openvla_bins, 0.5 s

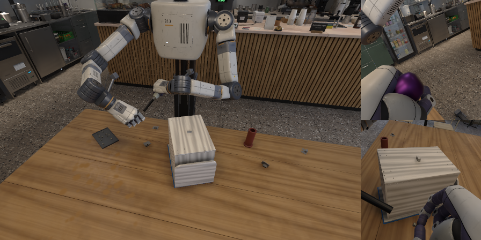R -187 4 786, 21 47 86, 87 30 -38, 0, tips 19 40 106, 20 53 108, 7 45 63, -10 43 56, -22 42 51. L -93 -138 942, -12 38 92, 83 55 -12, 0, tips 36 -63 103, 20 -34 73, 5 -34 72, -9 -31 65, -22 -30 62. Base. Camera 712, 0 -79 -62

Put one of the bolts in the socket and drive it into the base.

135 117 135 129 127 125 0 128 128 128 128 128 128 128 128 128 128 128 128 128 128 128 128 128 128 128 128 128 0 128 128 128 128 128 128 128 128 128 128 128 128 127 128 128 128 128 128
